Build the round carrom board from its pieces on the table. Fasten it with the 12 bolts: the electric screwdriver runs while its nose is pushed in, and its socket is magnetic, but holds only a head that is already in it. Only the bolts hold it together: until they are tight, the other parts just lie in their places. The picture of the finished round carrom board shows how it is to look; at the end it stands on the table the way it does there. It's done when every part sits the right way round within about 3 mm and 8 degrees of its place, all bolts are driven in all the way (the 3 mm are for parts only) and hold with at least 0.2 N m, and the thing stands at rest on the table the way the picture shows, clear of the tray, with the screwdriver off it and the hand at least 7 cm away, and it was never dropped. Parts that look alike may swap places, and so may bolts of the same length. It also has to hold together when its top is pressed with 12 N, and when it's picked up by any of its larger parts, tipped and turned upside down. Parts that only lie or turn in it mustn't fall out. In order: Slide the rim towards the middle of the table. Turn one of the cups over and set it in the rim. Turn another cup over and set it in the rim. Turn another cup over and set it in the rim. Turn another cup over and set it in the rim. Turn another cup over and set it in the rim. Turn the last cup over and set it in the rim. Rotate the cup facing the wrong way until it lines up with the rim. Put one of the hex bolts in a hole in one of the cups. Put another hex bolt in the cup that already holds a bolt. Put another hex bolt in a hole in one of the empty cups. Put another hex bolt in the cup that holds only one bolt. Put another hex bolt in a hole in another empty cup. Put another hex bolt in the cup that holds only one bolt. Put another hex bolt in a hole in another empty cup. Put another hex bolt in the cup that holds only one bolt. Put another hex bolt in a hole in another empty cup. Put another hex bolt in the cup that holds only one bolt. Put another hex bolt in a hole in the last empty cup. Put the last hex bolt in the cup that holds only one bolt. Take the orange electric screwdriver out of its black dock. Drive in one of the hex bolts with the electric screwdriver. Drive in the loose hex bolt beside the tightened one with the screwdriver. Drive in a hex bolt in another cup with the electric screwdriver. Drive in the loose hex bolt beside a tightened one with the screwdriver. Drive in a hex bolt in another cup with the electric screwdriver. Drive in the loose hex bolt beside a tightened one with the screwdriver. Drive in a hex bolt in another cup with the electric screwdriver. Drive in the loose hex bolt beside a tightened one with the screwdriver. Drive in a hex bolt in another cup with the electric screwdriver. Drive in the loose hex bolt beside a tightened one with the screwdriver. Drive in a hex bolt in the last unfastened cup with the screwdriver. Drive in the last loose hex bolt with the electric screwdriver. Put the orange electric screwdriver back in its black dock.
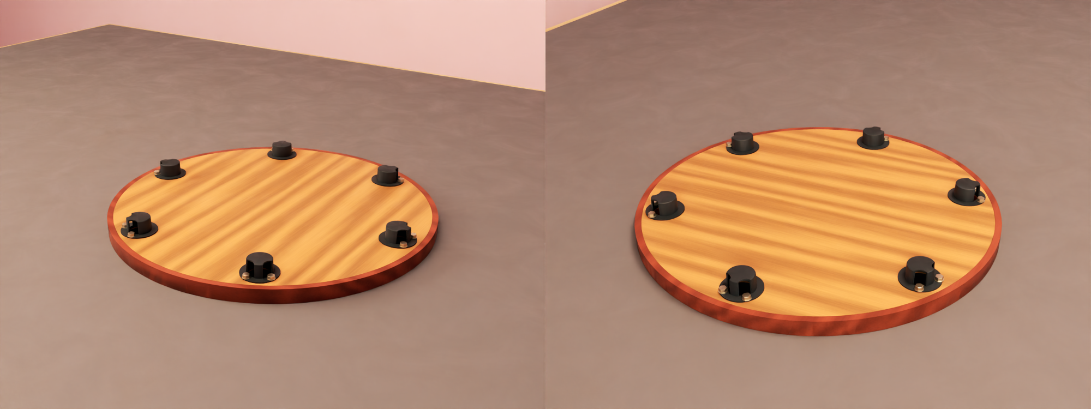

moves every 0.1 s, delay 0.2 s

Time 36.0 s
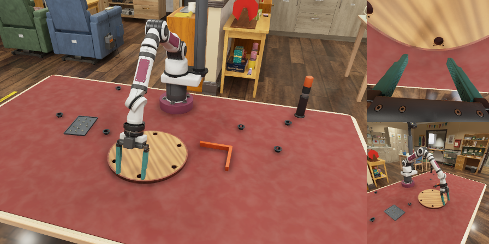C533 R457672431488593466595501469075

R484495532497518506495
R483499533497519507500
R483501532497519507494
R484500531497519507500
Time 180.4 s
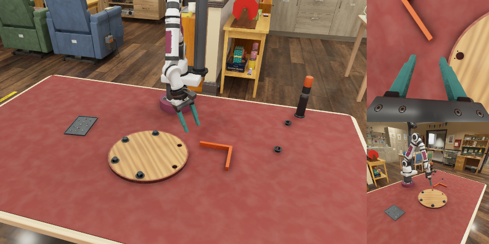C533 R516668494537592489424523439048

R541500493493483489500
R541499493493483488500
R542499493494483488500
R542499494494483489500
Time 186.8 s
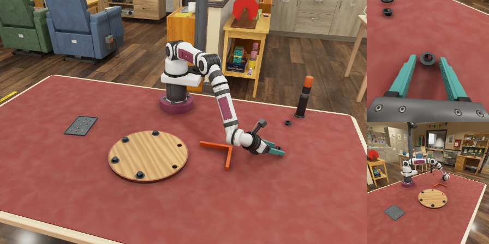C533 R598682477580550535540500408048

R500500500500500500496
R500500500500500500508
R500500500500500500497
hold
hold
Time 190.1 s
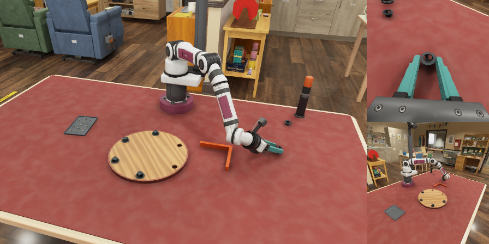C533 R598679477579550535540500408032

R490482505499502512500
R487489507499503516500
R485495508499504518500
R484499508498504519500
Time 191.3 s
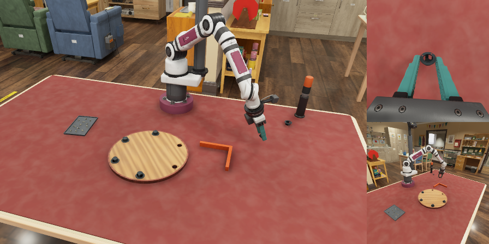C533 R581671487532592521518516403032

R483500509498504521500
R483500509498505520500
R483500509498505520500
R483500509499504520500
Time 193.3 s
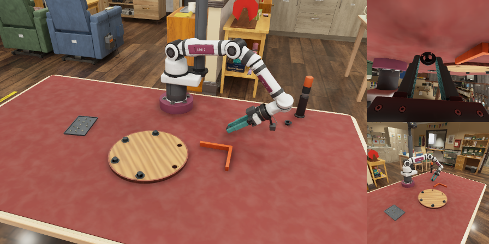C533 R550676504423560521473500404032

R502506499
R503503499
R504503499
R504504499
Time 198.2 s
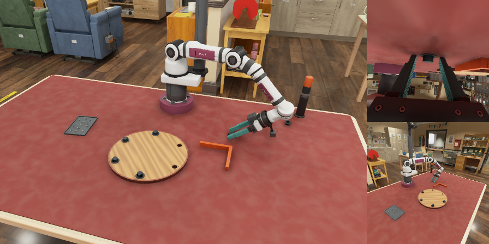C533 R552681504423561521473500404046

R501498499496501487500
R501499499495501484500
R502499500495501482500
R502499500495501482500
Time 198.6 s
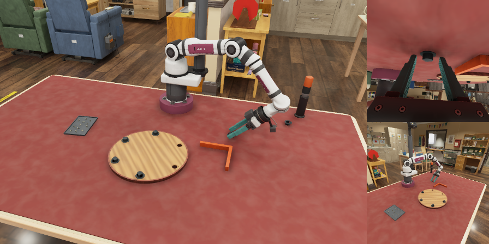C533 R552680503435574518473499404046

R502500500495501482500
R502500499495501482500
R502500499495501482500
R502500499495500483500
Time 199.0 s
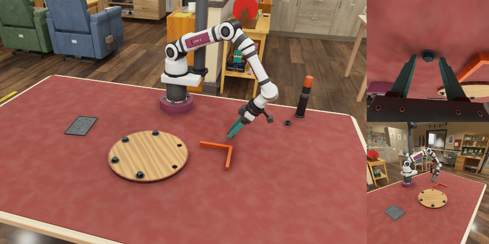C533 R553681503456589512471499404046

R502501499495500483500
R502501499495501482500
R501501499495501482500
R501502500496500484500
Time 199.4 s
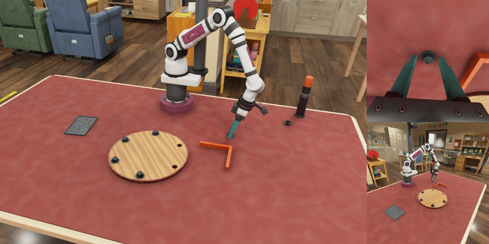C533 R553681503480598505470499405046

R501503499497500487500
R501502499498500491500
R500501499
R500500500499500499500
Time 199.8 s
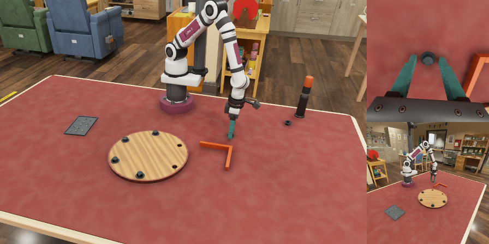C533 R554682503499600500470500405046

hold
R500500500500500500494
hold
hold
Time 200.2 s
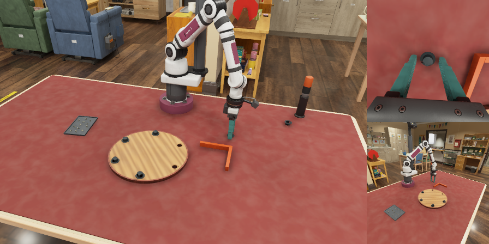C533 R554682503500600499470499405046

hold
R500500500500500500494
hold
R500500500500500500494
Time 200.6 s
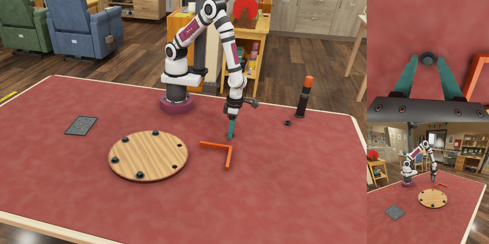C533 R554682503500600499469499405034

hold
R500500500500500500494
hold
R500500500500500500494
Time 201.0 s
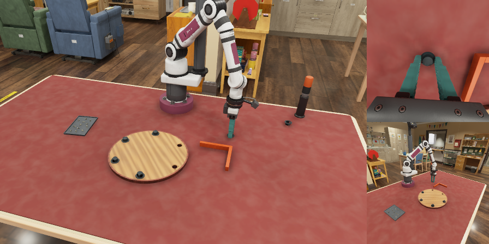C533 R554682503500600499469499405022

hold
hold
hold
R500500500500500500494
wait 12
R500499500
R500496500
R499491499
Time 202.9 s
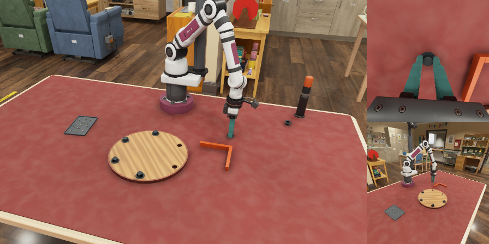C533 R554682503500600499469499405021

R497481497
R492473492500501500500
R483471482500502500500
R473475473499503501500
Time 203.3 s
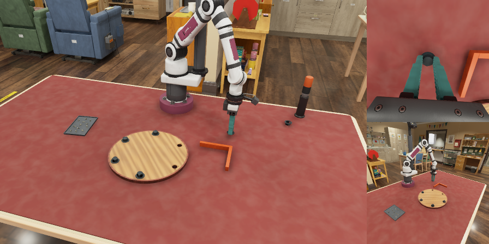C533 R553677502501600499469499405021

R464484466499503501500
R459493463498503501500
R457498461498504501500
R457499461498504502500
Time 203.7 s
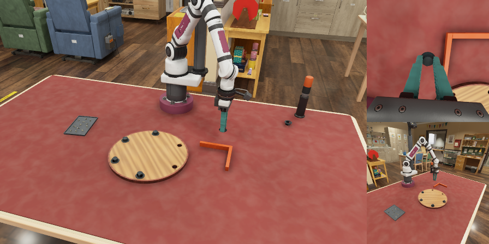C533 R539668489501600498465499406021

R459499460498504501500
R460500460498504501500
R461500459497503501500
R461501460497503501500
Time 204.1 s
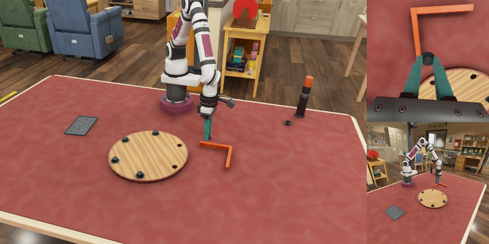C533 R524667475501600497460498408021

R459501461498504501500
R460502462498504501500
R463507465498503501500
R469514470498502501500
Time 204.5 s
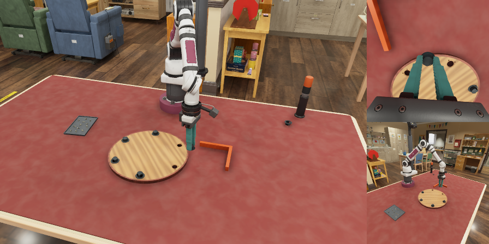C533 R507668460501600495456496410021

R478520479498502501500
R486521488
R493518495
R497512498
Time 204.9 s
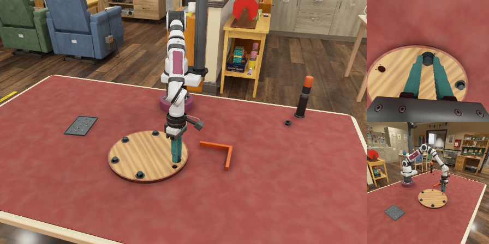C533 R495675449500600494453494412021

hold
R500502500
hold
hold
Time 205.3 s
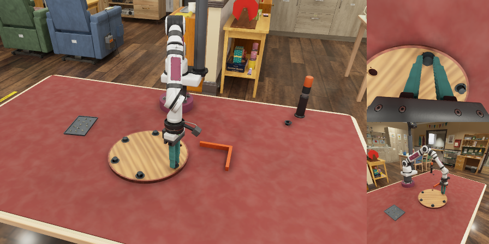C533 R494678449500600493453494412021

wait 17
R500501500
R500502500500499500500
R500503500
R500503500
R500503500
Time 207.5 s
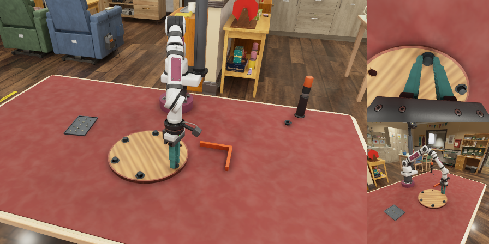C533 R494678449500600493454494412021

R500502501
hold
R500501502
R500501502502500500500
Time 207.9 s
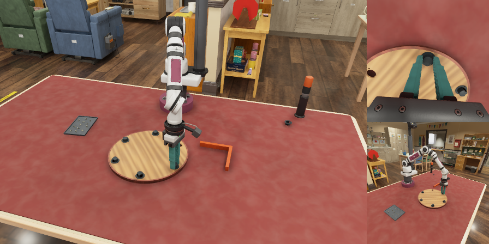C533 R494679449500600493454494412021

R500501502503500500500
R500502501504500500500
R500502500504500500500
R500501500504500500500
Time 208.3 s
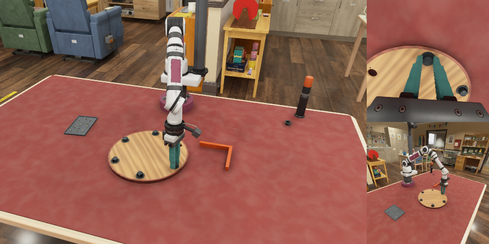C533 R494679450500600496454496411021

hold
hold
hold
hold
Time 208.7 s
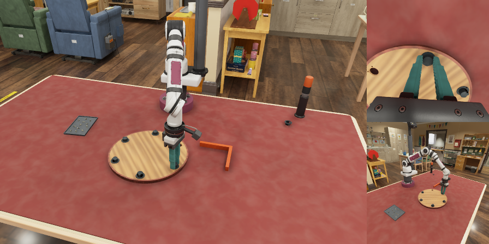C533 R494680450500600500454500411021

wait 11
R500501500
hold
hold
hold
hold
R500501500500500500514
R500501500500500500512
hold
hold
hold
hold
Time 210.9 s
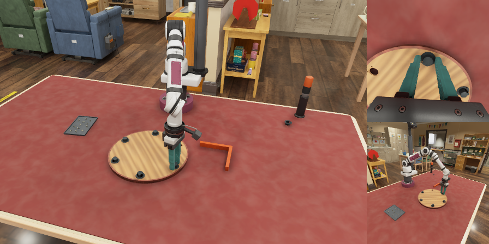C533 R494680450500600500454500411034

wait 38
R500497500
R500493500
R503484501500499499500
R508476505500498498500
R519476512501495495500
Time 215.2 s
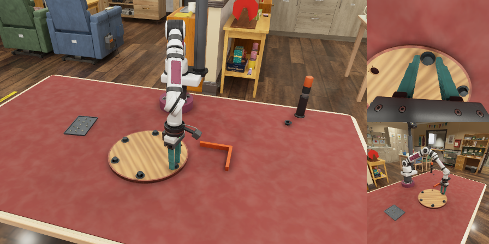C533 R494678450500600500454500411033

R530481520502492492505
R540488526502490490500
R547494529503488488500
R550498530503488487500
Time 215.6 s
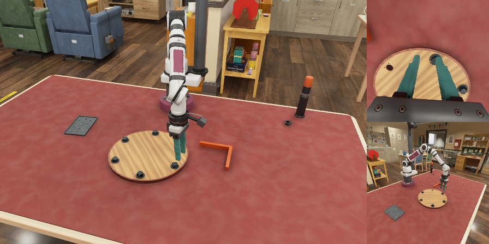C533 R502670454506600500460503408033

R550499530503487487510
R549501531503487487500
R549501531503488487500
R549502531503488487500
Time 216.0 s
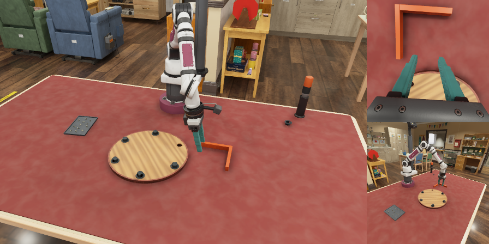C533 R524668467523597506480511403043

R549501531503487486505
R548501531503487486500
R548500531502488487500
R548500532502488487500
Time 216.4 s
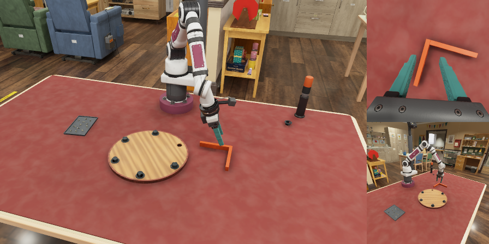C533 R545669479538591514500516401048

R549499532503488487500
R549499531503488486500
R548499531503488486500
R548499530502487487500
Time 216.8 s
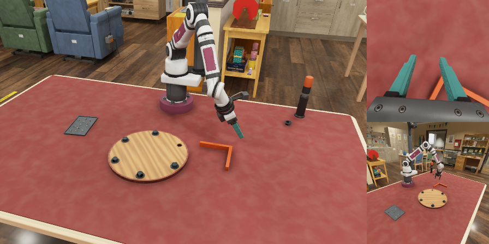C533 R562669490548585523517517403048

R549499530502487487500
R550500530503488487500
R550500531503488486500
R550500530502488486500
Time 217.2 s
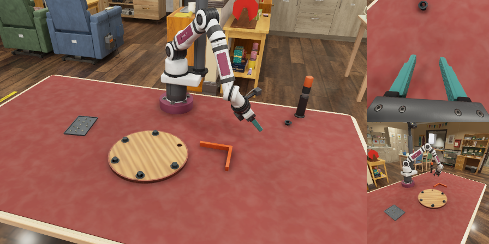C533 R585668503558573536539514409048

R550500530502488487500
R549501530502488487500
R547502529502489487500
R542509526502490488500
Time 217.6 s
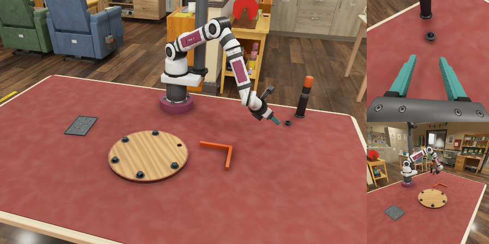C533 R604669514562563547555509417048

R534517522502492490500
R522520514501495493500
R511518506501498496500
R504511502
